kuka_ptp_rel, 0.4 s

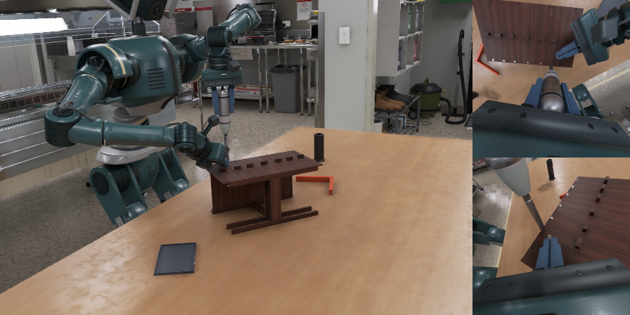R joints 55 63 -73 106 -57 50 -71, 415 -139 170, 1 82 -57, 100 -1 0, 2. L joints 117 -2 -104 83 -61 80 33, 400 -93 318, 1 0 -100, -72 -69 -1, 34. Torso joints 415. Base. Camera 1140 -1267 595, -49 82 -29, 86 50 -5

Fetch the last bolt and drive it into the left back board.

R: PTP_REL {A1 0.01, A2 0.04, A3 -0.01, A4 0.09, A5 -0.04, A6 -0.05, A7 0.05}
R: GRIP(0.0)
L: PTP_REL {A1 0.52, A2 0.02, A3 0.52, A4 -0.35, A5 0.44, A6 0.70, A7 -0.16}
L: GRIP(0.0)
